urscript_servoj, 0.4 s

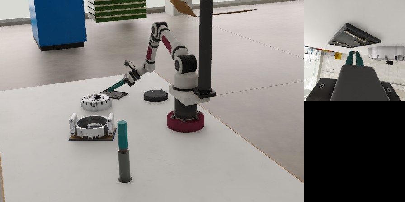R joints 89 64 87 72 65 16, 211 -507 801, 83 -25 -49, 29 96 0, 8. Camera 748 1583 1561, -32 -87 -36, -93 36 -2
servoj([1.5496, 1.1254, 1.5154, 1.2559, 1.1366, 0.2820])
rq_move(229)

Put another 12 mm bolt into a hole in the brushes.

servoj([1.5390, 1.1042, 1.5156, 1.2158, 1.1322, 0.1944])
rq_move(255)
